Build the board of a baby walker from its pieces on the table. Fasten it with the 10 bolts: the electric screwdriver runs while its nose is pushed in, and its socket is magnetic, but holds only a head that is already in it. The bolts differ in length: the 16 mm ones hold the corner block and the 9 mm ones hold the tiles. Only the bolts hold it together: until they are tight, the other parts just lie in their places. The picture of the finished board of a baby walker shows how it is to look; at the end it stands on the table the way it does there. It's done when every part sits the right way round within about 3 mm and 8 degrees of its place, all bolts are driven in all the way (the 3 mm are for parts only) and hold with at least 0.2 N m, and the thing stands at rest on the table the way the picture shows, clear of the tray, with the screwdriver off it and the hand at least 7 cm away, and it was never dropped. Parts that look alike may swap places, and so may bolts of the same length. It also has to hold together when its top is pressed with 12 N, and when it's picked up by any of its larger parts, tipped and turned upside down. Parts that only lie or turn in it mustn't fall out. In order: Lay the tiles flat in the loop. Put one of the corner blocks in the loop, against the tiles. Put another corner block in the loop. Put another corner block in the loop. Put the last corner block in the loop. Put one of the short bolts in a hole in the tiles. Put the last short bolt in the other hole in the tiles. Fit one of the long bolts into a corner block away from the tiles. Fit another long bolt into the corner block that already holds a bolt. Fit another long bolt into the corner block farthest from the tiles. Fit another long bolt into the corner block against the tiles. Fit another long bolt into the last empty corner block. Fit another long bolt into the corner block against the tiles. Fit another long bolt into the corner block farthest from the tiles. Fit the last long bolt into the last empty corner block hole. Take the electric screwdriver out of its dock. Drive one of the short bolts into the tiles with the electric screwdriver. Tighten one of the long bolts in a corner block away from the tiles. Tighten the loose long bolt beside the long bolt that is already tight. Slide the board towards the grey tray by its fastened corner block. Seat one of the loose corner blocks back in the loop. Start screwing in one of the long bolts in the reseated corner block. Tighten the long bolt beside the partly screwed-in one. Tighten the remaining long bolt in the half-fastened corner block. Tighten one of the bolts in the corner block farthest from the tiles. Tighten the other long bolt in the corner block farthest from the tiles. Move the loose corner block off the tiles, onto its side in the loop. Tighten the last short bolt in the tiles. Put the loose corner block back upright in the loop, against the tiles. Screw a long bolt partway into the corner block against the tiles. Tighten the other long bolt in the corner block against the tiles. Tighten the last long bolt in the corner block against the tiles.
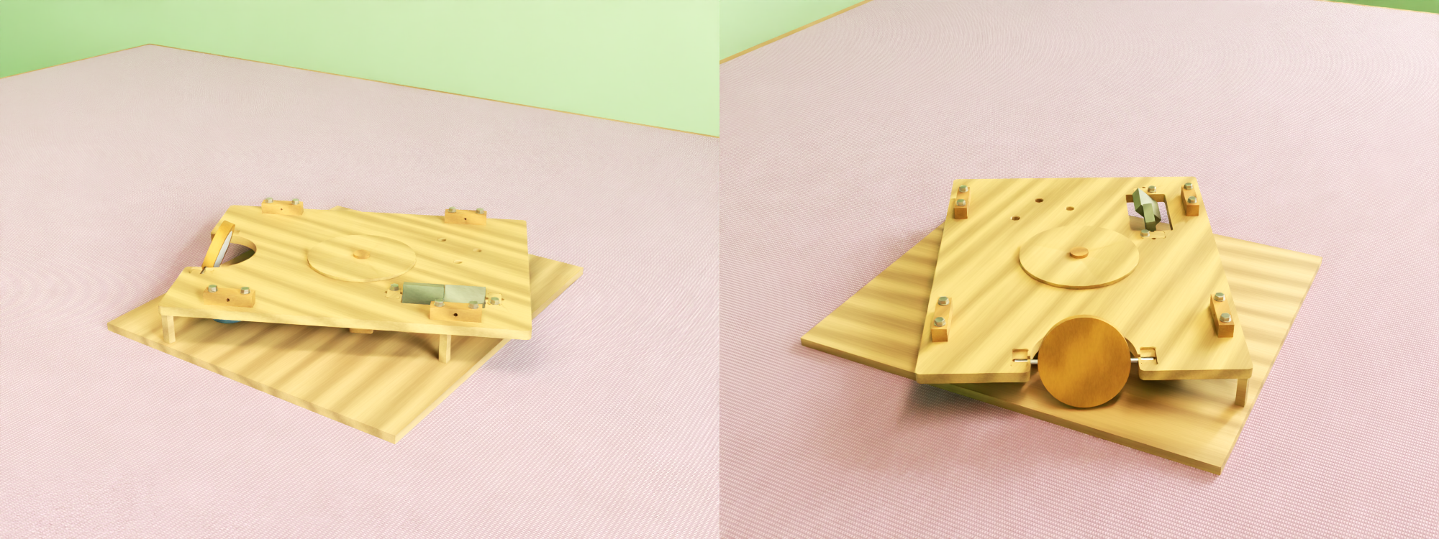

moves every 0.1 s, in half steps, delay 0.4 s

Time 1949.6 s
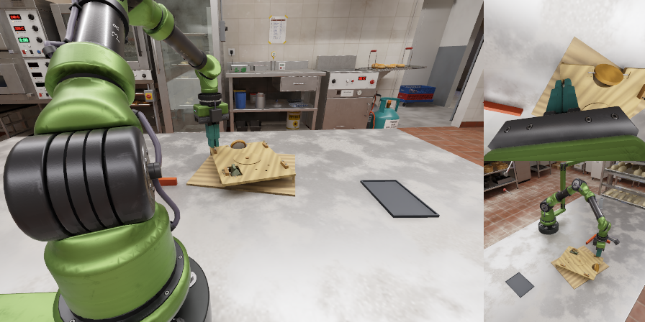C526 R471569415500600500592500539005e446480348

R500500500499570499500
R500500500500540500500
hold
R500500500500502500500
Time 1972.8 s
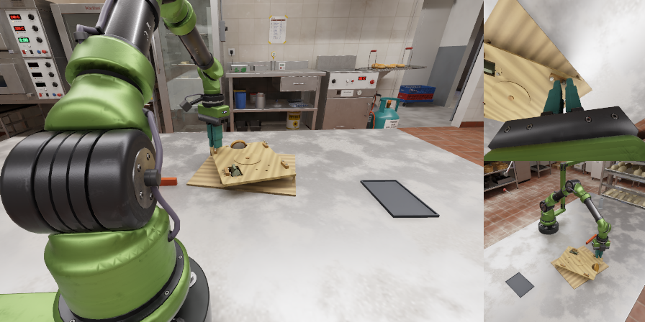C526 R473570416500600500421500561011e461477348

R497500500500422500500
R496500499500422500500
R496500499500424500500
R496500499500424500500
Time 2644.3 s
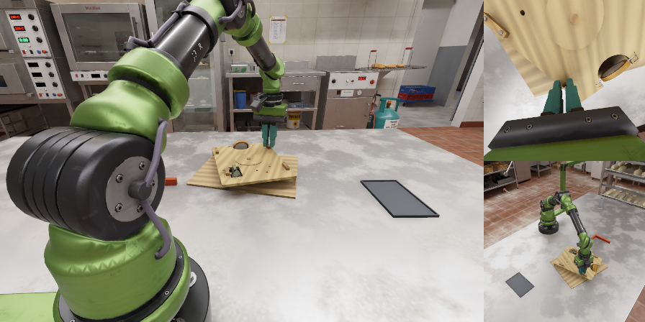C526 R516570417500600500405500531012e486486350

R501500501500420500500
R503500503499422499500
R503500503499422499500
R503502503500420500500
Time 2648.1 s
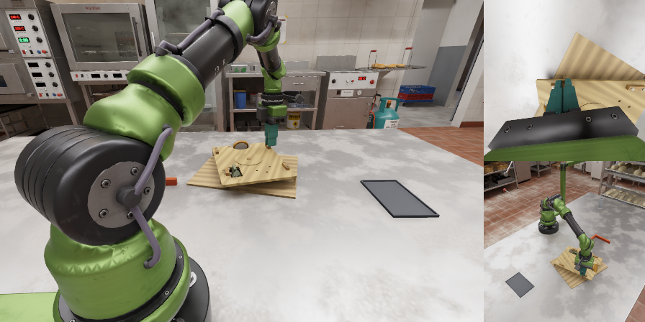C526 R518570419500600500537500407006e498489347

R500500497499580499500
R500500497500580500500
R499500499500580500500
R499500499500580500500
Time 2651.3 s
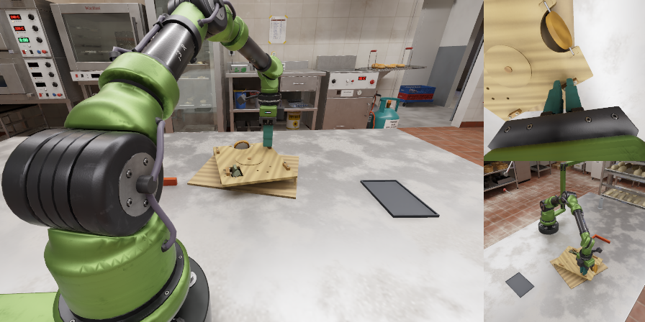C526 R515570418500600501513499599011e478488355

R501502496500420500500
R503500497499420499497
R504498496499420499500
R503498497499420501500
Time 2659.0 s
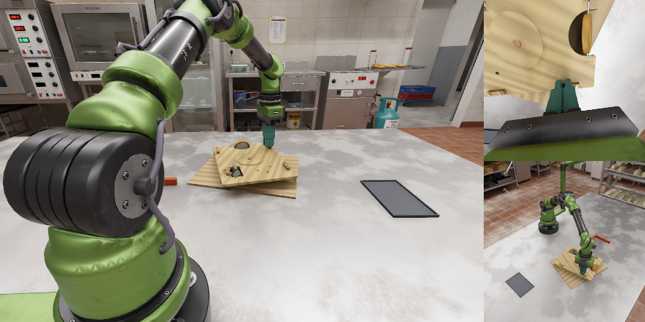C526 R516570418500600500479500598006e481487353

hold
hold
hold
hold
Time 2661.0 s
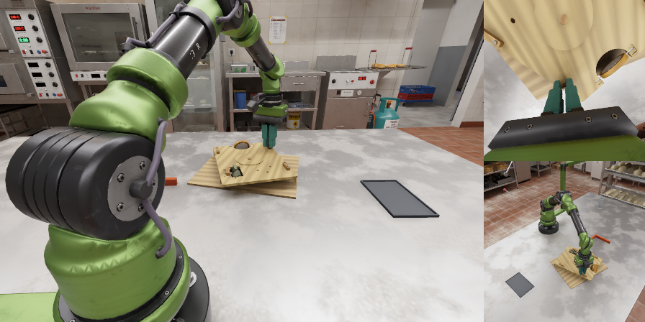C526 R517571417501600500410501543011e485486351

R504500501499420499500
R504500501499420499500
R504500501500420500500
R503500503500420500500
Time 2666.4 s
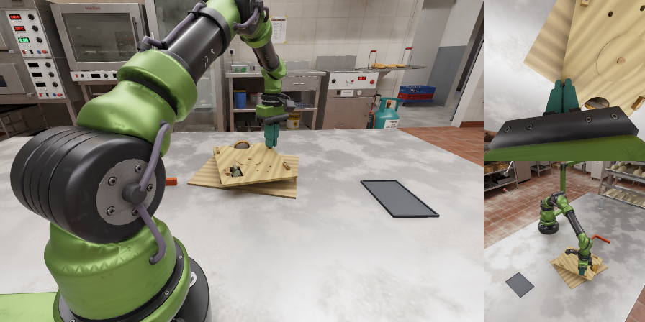C526 R518570417501600500413501451006e492487348

R496500502499580501500
R496500502500580500500
R496502502500580500500
R496502502500580500500
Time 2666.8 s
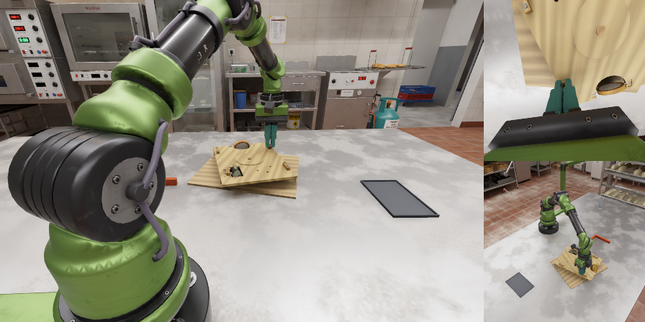C526 R517570417500600501400500507006e489486349

R496502502500580500500
R494502503500580500500
R494502503501580501500
R497502503501580501500
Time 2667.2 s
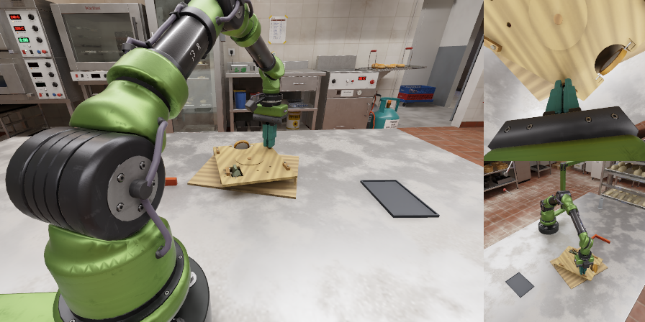C526 R516570417500600500421500562006e485486351

R497502503501580501500
R497502503499574501500
R497502503499558501500
R497500503500538500514
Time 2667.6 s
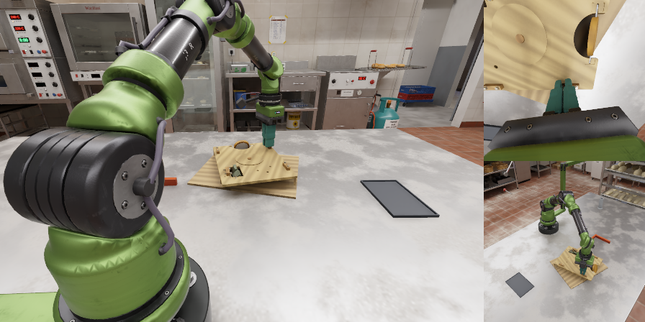C526 R516570418501600501469500595006e481487353

R499500501500518500505
hold
R497500500501500501500
hold
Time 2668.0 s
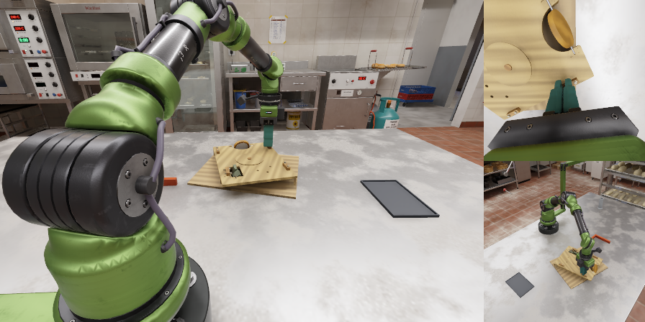C526 R516570418501600500517500598006e479488354

hold
R503500500500494500500
R503500500500478500500
R501500499500460500500
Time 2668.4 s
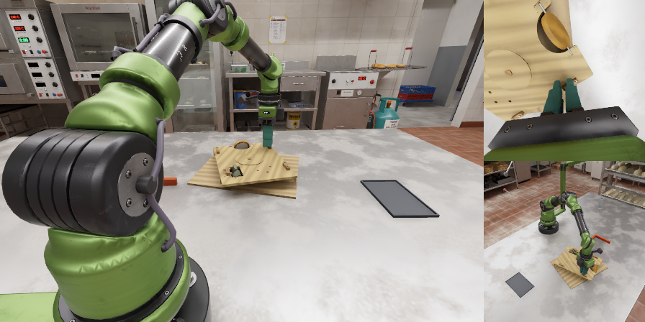C526 R515571418501600500522500597011e478488355

R501500496500440500500
R503500494499426499500
R501500496499420499500
R501500496500420500500
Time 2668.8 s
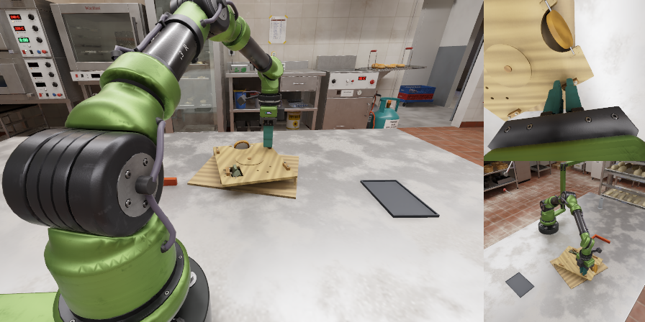C526 R515571418500600500512499599011e479488354

R501500496499420501500
R503498497500420500500
R503498500500420500500
R504498498500420500500
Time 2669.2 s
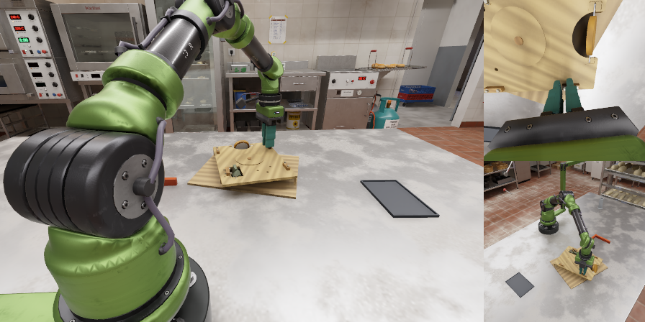C526 R516571418501600500459500591011e481487353

R501500499500420500500
R504500498499420499500
R504500498499420499500
R506500500500420500500
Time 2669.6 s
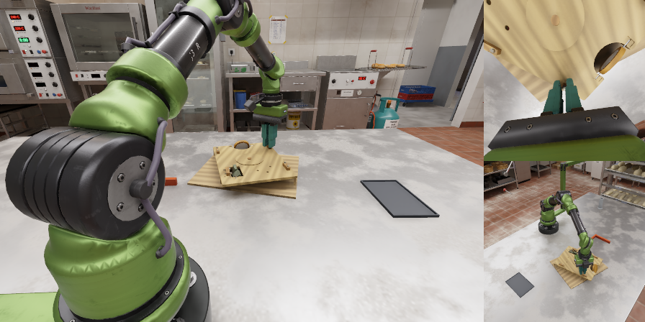C526 R516570417500600500415500553011e485486351

R506500500500420500500
R504500501500420500500
R504500501500420500500
R503500503499420499500
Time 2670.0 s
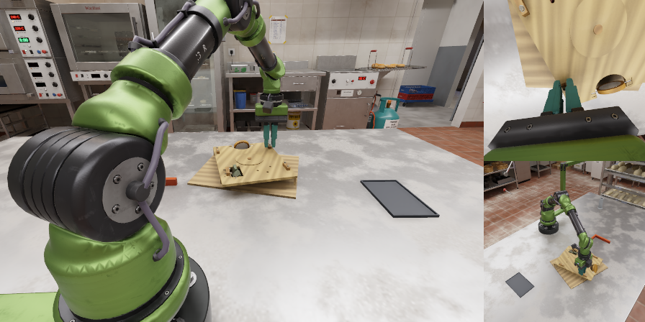C526 R517570417501600500400501504011e488486350

R503500503499420499500
R500500503500420500500
R502500504499422501500
R502502504500420500500
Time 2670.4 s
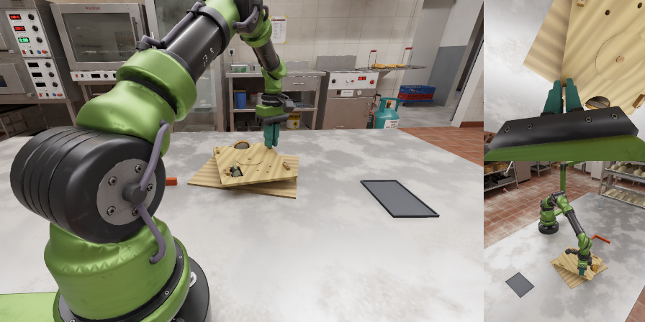C526 R518570417500600500419500441011e492486348

R502502504500420500500
R500500503500420500500
R499498504500420500500
R500500503500426500500
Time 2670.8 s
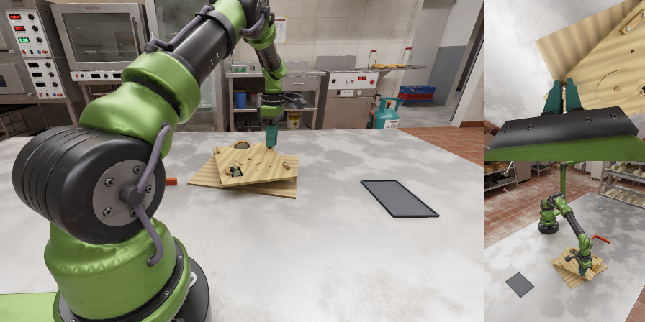C526 R518570418500600500465500406011e494488348

R500500503500442500500
R499500504500460500500
hold
R500500500500496500500
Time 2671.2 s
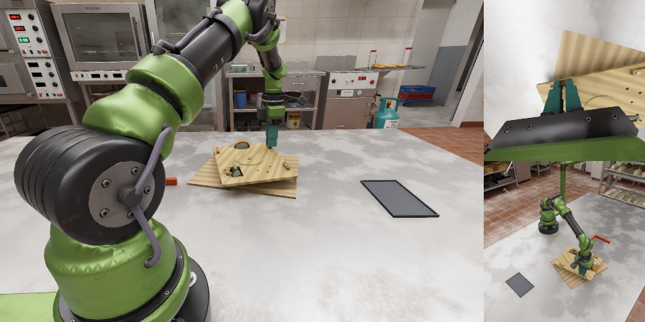C526 R518570419500600500523500403011e497489347

hold
R500500500500500500500
hold
hold
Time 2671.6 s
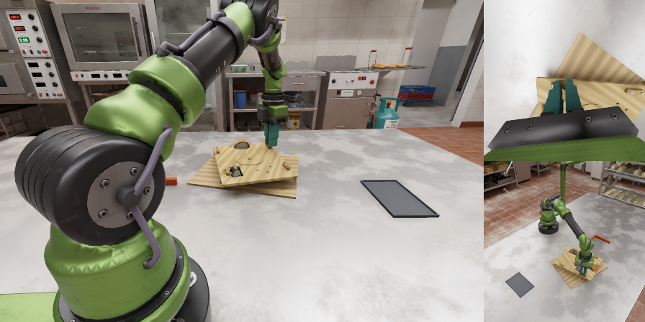C526 R518570419500600500546500411011e498490347

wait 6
R500500500500500500497
hold
hold
R500500500500500500497
hold
hold
R500500500500502500500
R500500500500514500500
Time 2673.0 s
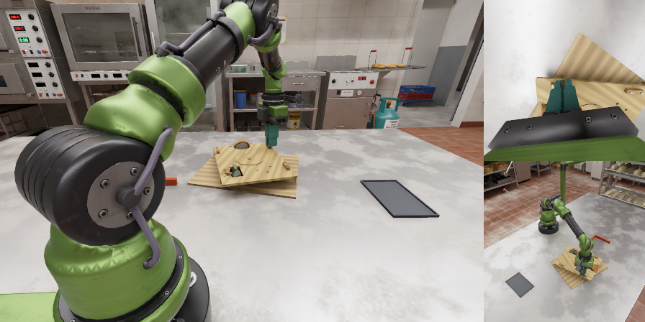C526 R518570419500600500546500411007e498490347

R501500499500532500500
R500500497500552500500
R501500496500570500500
R501500496500578500500
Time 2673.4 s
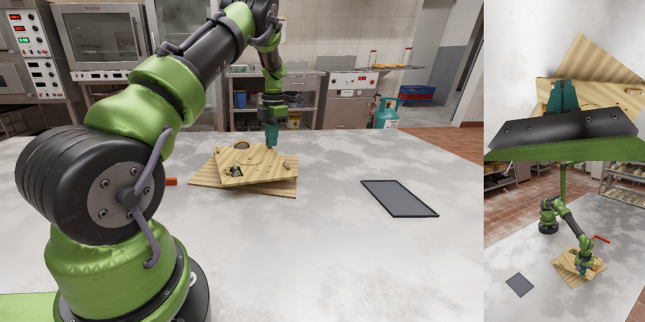C526 R518570419500600500545500411006e498490347

R500500494500580500500
R500500494500580500500
R500500494499580499500
R500500494499580499500
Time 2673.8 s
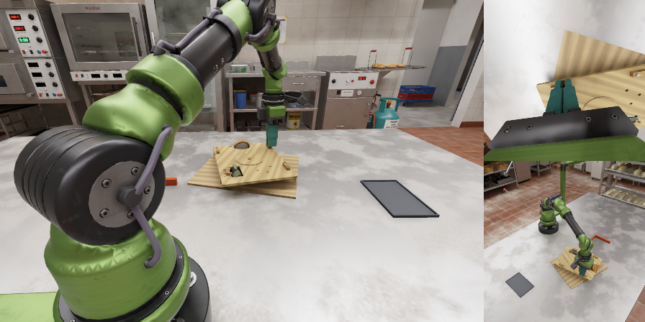C526 R518571419500600500511500401006e497489348

R500500494499580501500
R498500496499580501500e494496500
R498500496500580500500
R497500497500580500500
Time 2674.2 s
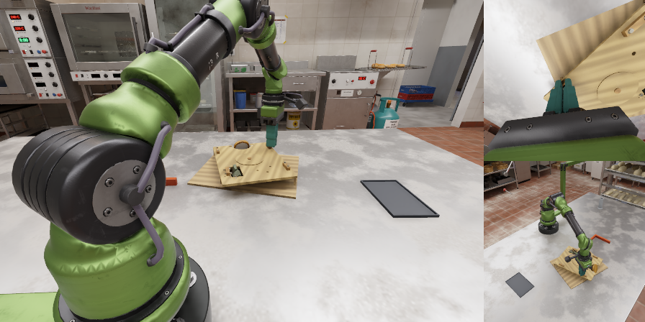C526 R518571418501600500454501411006e494487348

R497502497500580500500
R497502497500580500500
R496502499500580500500
R496502499499580501500
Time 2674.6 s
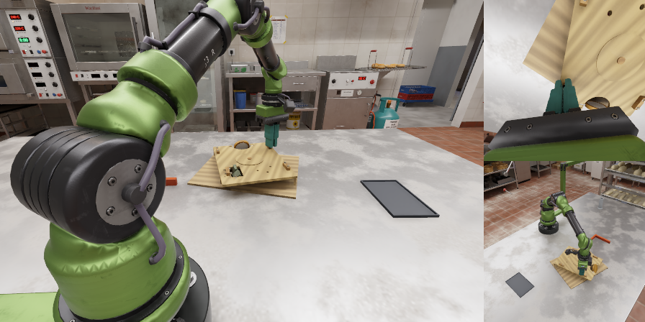C526 R518571417500600500412500452006e492486348

R496502499499580501500
R494502500500580500500
R496502502500580500500
R496502502499580501500
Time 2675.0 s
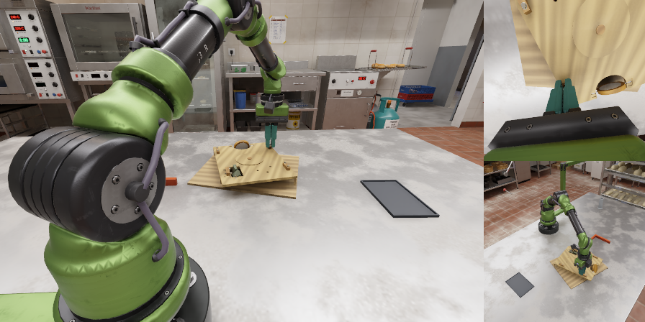C526 R517571417500600501400500509006e489486349

R496502502499580501500
R496500502500580500500
R497500503500580500500
R497500503500580500500
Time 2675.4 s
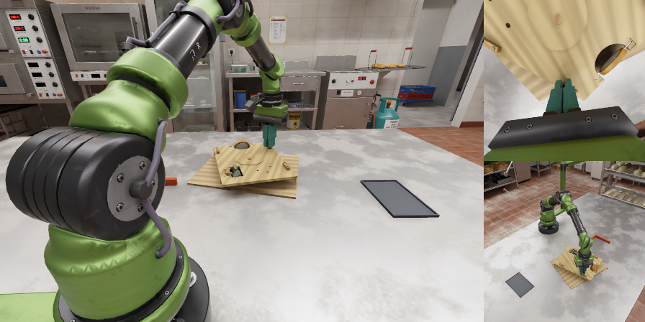C526 R516571417501600501422500563006e485486351

R499500504500578500500
R499500504500566500500
R500500503500548500505
R500500503501526501500
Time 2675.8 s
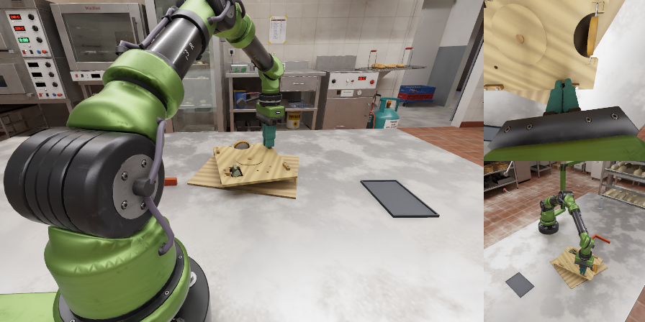C526 R516571418501600500471500596006e481487353

hold
hold
hold
R499500499500486500500
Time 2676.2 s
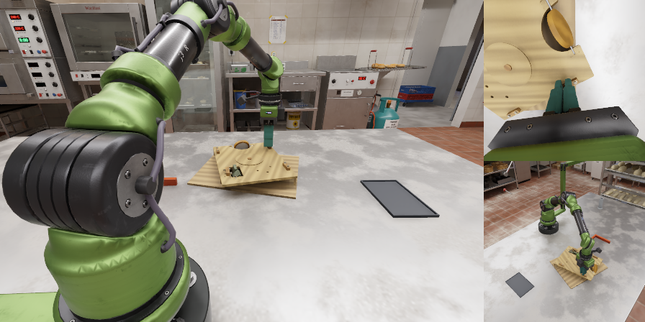C526 R516571418501600500518500598006e479488354

R499500499500468500500
R500498497500446500500
R501498496499430499500
R501498496499422499500
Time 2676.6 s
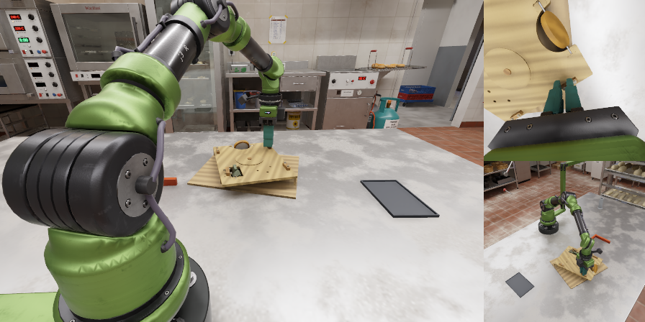C526 R516571419500600500522500598011e479489354

R501500496500420500500
R501500496500420500500
R500502497500420500500
R503500497500420500500
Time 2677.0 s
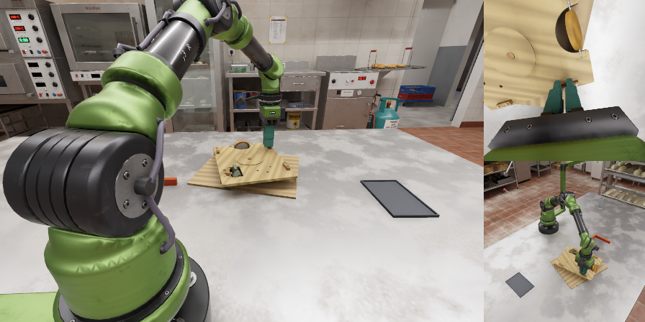C526 R516570418500600500486500599011e480487353

R504500498500420500500
R503500500500420500500
R503500500500420500500
R504500498499420499500
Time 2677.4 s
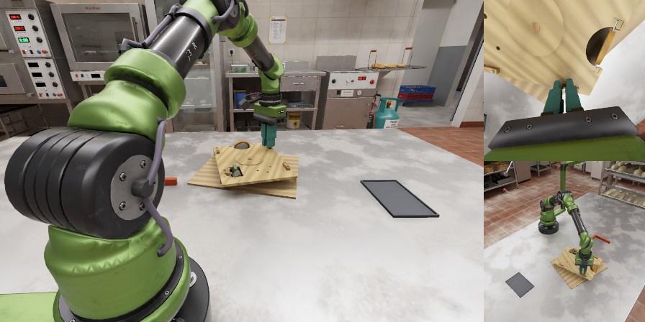C526 R516571417500600500433500574011e484486351

R506500500499420499500
R506500500499420501500
R506500500500420500500
R504500501500420500500
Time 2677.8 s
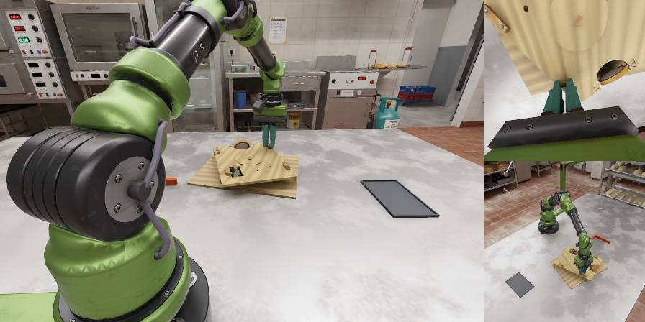C526 R516571417500600500403500524011e487486350

R501500501500420500500
R504500501500420500500
R501500501500420500500
R502500504499420499500
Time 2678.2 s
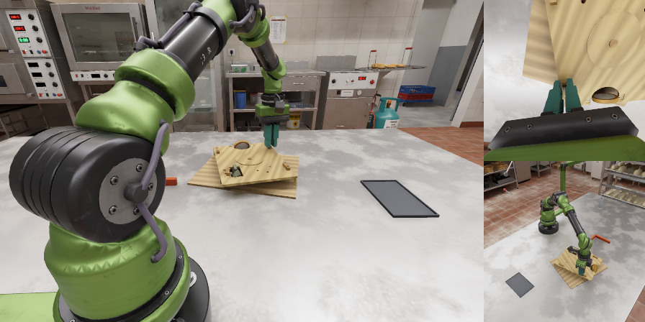C526 R518571417500600500406500466011e491486349

R500500506499420499500
R502498504500420500500
R502498504500420500500
R500500503500420500500
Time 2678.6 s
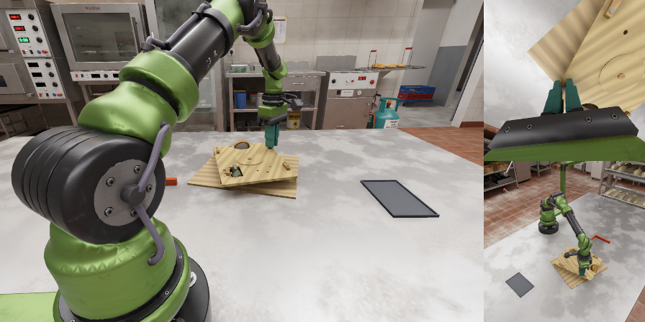C526 R518570417500600500441500419011e494487348

R499502504500422500500
R500502503500436500500
R500500503500452500500
R501500501500474500500
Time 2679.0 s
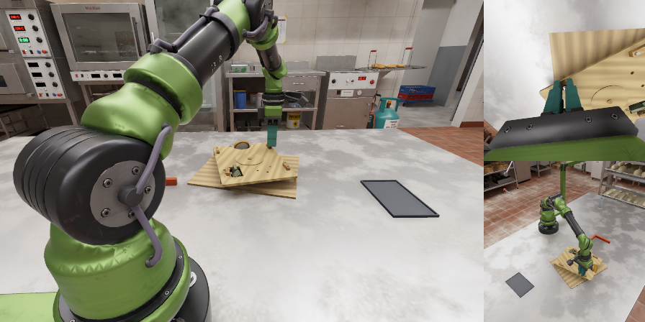C526 R518570418501600500496500400011e496489348

R499500501500490500500
hold
hold
hold
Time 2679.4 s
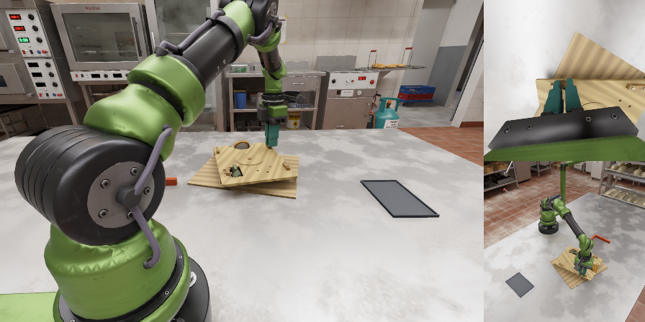C526 R518570419501600500542500409011e498490347

hold
hold
hold
hold
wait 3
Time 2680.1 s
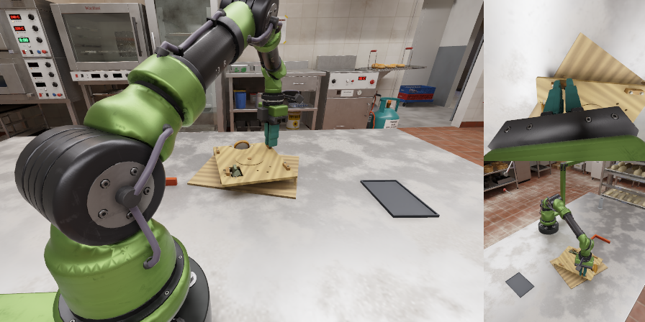C526 R518570419501600500546500411011e498490347

hold
hold
R501500499
R501500499500500500497
R501500499500500500508
hold
hold
R500500500500500500497
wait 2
R500500500500500500508
R500500500500500500508
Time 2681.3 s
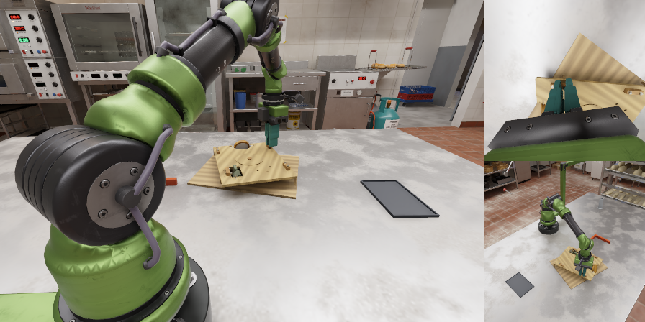C526 R518570419501600500546500411009e498490347

R500500500500500500497
R500500500500504500500
R500500500500518500500
R501500499500536500508
R500500497500558500508
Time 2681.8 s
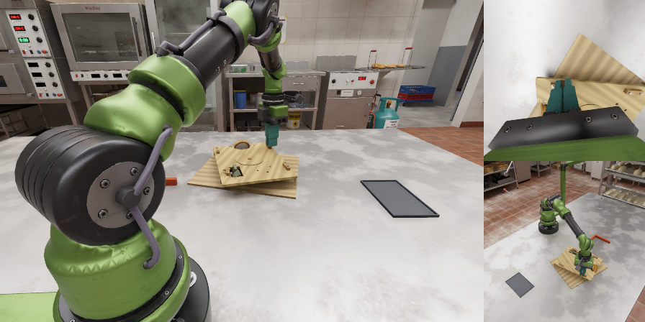C526 R518570419501600500546500411007e498490347

R501500496500572500500
R501500496500578500500
R500500497500580500500
R498500496500580500500
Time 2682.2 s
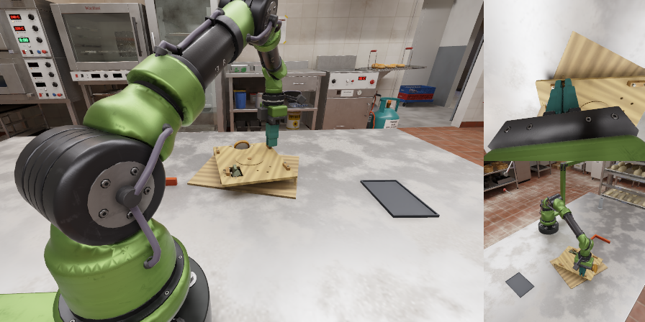C526 R518570419501600500529500404006e498489347

R498498496500580500500
R498498496500580500500
R497498497500580500500
R497498497500580500500e492496500
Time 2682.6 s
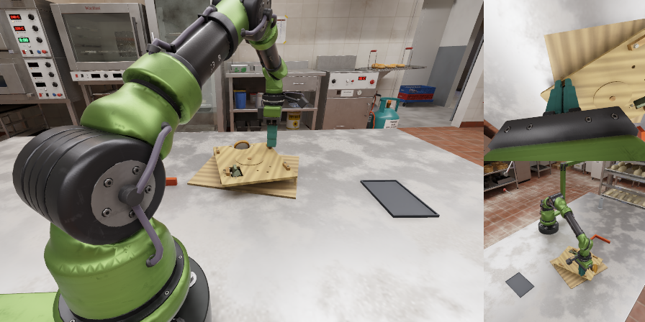C526 R518571418500600500472500404006e495488348

R497498497500580500500
R497498497500580500500
R496498499500580500500
R496500499500580500500
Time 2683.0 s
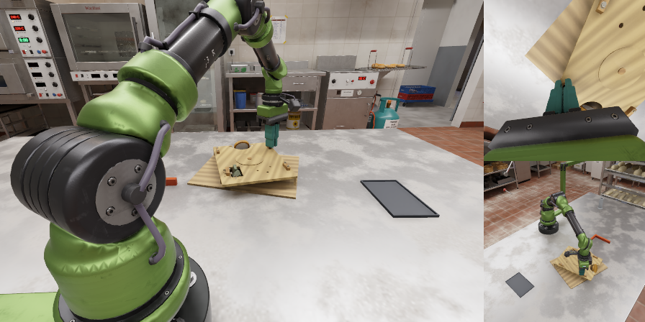C526 R518571417500600500423500436006e493487348

R496500499500580500500
R496500502500580500500
R496500502500580500500
R496498502500580500500
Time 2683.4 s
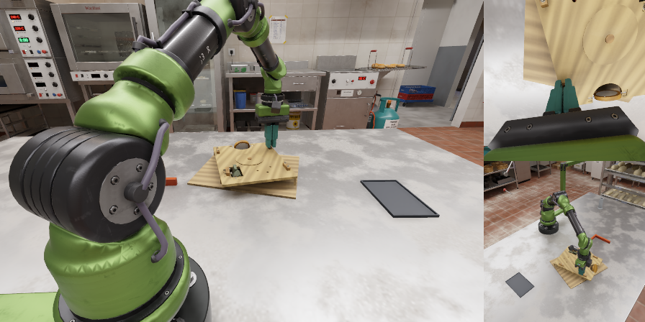C526 R517571417500600500401500490006e490486349

R496498502501580501500
R497498503501580501500
R497498503500580500500
R497498506500580500500
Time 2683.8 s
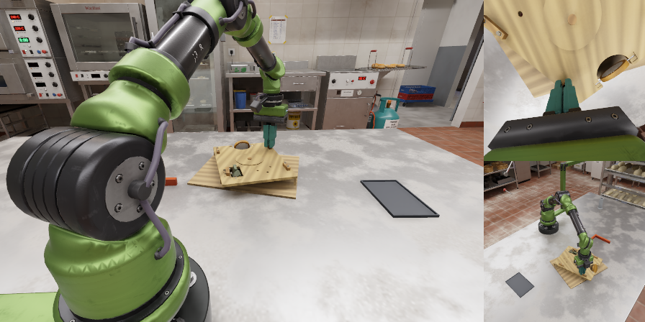C526 R517571417500600500412501547006e486486350

R497498506500580500500
R500498506501580499500
R502498504501576499500
R502498504501560499500
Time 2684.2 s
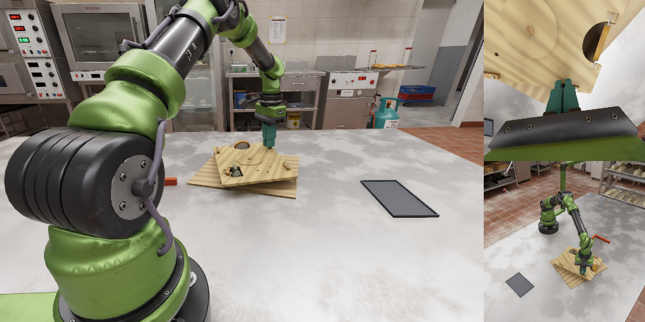C526 R516570417500600500453500588006e483486352

R501498501500542500514
R501498501500522500505
R500498500500508500500
R499500499
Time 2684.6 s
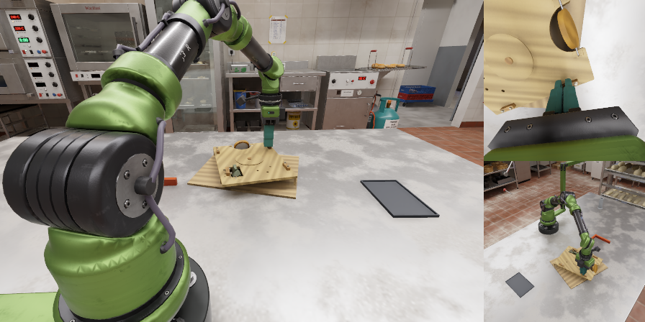C526 R516571418500600500508500600006e480488354

R499502499500500500497
R500502500
R500500500500496500500
R499500499500482500500
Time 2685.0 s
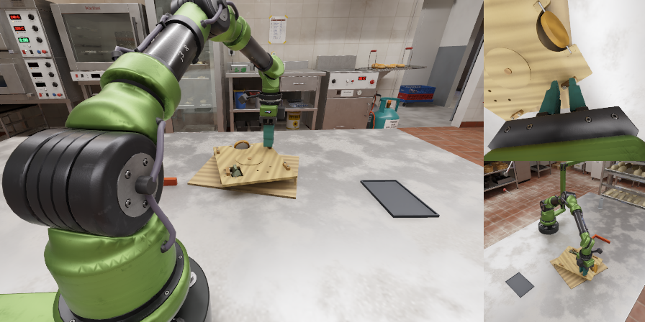C526 R516570419500600500522500597014e479488354

R500500497500464500497
R501502496500442500500
R500502494499428499500
R500500497499422499500
